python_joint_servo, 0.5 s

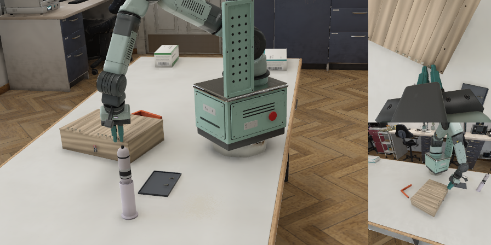R joints -66 52 20 106 -54 43 152, 135 409 98, 29 -13 -95, -44 -90 -1, 10. Camera -1368 1002 772, 81 -46 -37, -51 -86 -5
arm.servo_j([-1.153, 0.903, 0.356, 1.844, -0.939, 0.757, 2.657])
arm.gripper.move(0.010)

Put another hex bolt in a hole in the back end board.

arm.servo_j([-1.148, 0.884, 0.363, 1.855, -0.933, 0.762, 2.644])
arm.gripper.move(0.028)
